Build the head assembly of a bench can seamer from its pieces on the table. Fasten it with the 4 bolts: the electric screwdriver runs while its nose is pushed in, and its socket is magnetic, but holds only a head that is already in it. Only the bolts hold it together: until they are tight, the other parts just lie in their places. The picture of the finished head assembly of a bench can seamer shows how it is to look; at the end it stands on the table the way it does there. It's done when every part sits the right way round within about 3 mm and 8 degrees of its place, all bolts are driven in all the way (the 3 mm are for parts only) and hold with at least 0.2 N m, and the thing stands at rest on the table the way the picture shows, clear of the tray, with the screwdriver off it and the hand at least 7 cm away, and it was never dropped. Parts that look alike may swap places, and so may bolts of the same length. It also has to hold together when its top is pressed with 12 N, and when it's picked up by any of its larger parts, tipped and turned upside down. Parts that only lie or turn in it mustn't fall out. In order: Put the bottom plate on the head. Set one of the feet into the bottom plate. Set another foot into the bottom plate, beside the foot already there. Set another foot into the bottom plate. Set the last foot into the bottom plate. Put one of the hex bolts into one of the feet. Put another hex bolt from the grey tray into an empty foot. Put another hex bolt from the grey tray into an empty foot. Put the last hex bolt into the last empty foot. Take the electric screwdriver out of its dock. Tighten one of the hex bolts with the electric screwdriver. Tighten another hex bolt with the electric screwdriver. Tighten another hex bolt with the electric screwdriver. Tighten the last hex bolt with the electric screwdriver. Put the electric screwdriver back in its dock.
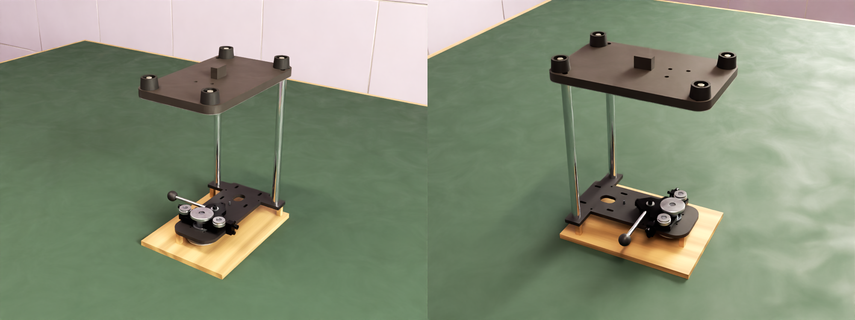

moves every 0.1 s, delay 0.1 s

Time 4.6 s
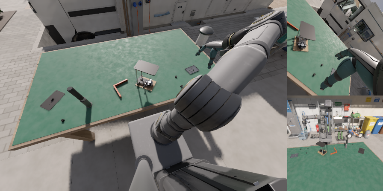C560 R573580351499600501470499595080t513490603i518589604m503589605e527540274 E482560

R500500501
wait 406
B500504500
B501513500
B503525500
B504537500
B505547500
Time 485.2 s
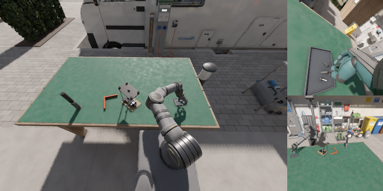C555 R587693363495600504583507445000t515530590i515549592m505536563e515616321 E501555

R504508508501499501500
R505509508
R505510508
R504508505500499500500
R502506503
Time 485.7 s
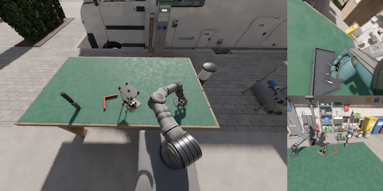C555 R588696366494600505583508445000t515530590i515549592m505536563e518618322 E501555

R501503502
hold
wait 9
R501501500
hold
hold
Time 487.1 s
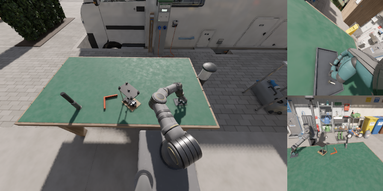C555 R588697366494600504584507446000t515530590i515549592m505536563e519619322 E501555

hold
R500500499t500502500i500498500
Rt500505500i500495500
hold
R500500500i501495499
Rt500503500
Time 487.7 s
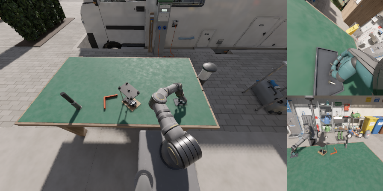C555 R589698366494600504584507446000t515534590i516546592m505536562e519619322 E501555

R500501500t500501499m500500499
Rm500500498
R501501500m500500497
Rm500500497
Ri500499499
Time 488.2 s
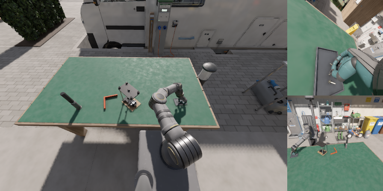C555 R588698366494600504584507446000t515534590i516545592m505536561e519619322 E501555

Rm500500498
R500501500
hold
hold
hold
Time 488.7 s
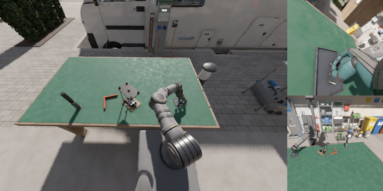C555 R589698366494600504584507446000t515534590i516545591m505536558e519620322 E501555

hold
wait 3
Re515469507
hold
hold
R499498502
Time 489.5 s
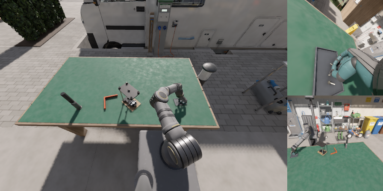C555 R594699367494600504584507445000t515534590i516545591m505536558e527615324 E501555

R500497501
R500496501
R501495500t501501499
R500493500
R500492500
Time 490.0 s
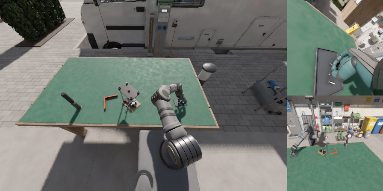C555 R594699367494600504584507446000t515534590i516545591m505536558e528613324 E501555

R500491500
R501493500
R501494500
hold
hold
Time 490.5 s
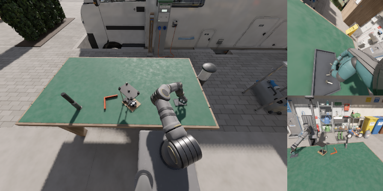C555 R594696367494600504584507446000t515533590i516545591m505536558e528611324 E501555

hold
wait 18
Rt500502499
hold
hold
hold
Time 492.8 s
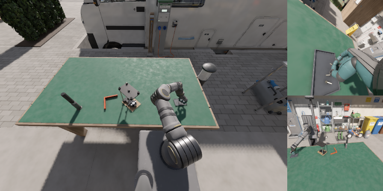C555 R594696367494600504584507446000t515534590i516545591m505536558e528611324 E501555

hold
hold
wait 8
Ri500499500
R499498500t500501500
R497496499500501500500
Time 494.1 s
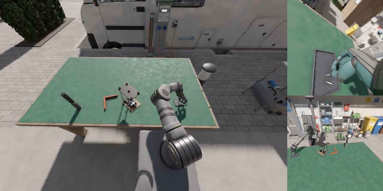C555 R594696367494600504584507446000t515534590i516545592m505536558e528611324 E501555

R494493497499503501500
R489490494497505502500
R482486491495508504500m500500501
R475483488494510505500
R467480485493513507500
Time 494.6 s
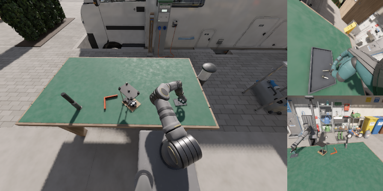C555 R582693365492600502580508441000t515534590i516545592m505536558e518609324 E501555

R461478483492515508500
R456477482491517510500
R454476481490518511500
R453476480491519512500
R453476480491519512500
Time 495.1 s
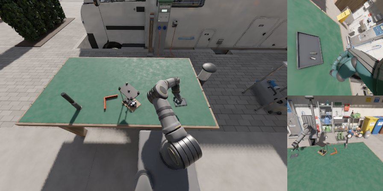C555 R574684358480598495565509425000t515534590i516545592m505536559e522602322 E501555

R453476479492519513500e492480493
R453476479493519513500
R452476480493519514500
R451476481494518514500
R450476483495518514500
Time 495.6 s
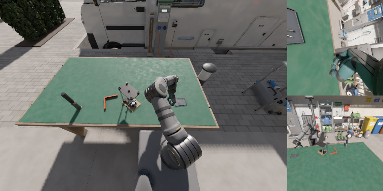C555 R555675350462592493543511410000t515534590i516545592m505536559e519593319 E501555

R450475485495518514500
R450476487496519515500
R450476490497519515500e495478487
R449477494498518515500
R448477497499518515500
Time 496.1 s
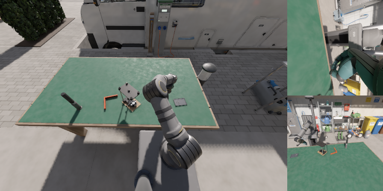C555 R535665346445584500517512402000t515534590i516545592m505536559e517583314 E501555

R448477499499518515500
R449477501500518515500
R450477503501518514500
R451477504502518514500e497480482
R451476503503518514500
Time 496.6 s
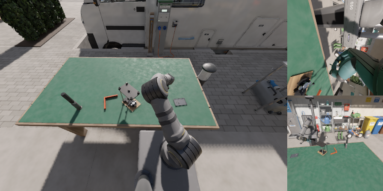C555 R514656346432572515491513401000t515534590i516545592m505536559e516575308 E501555

R451476503503518514500
R451477503504518514500
R451479503504517514500
R453481502505516512500e497482477
R456484502505515511500
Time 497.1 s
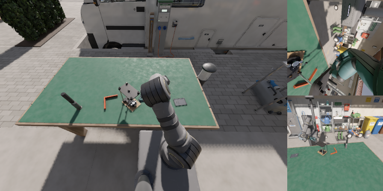C555 R494647348426557536466514407000t515534590i516544592m505536559e515566300 E501555

R462488501505513509500
R470492502504510507500
R479496502503507505500
R487499501502505504500
R493501501
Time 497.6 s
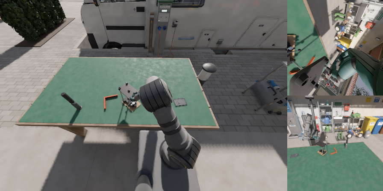C555 R481643349427548550451514414000t515534590i516544592m505536559e514562293 E501555

R498502501
hold
hold
R501500500
hold
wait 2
